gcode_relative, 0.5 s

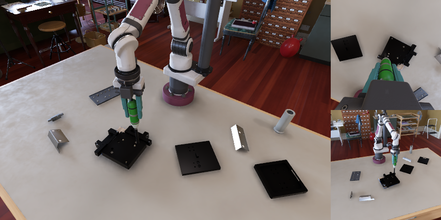R 394 75 213, 0 0 -100, 48 -88 0, 31. Camera 693 424 652, -59 -43 -68, -60 80 1

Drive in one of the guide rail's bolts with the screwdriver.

G91 G1 X2.2 Y-11.9 Z-16.2 A0.0 B-0.1 C-2.7 S0.5
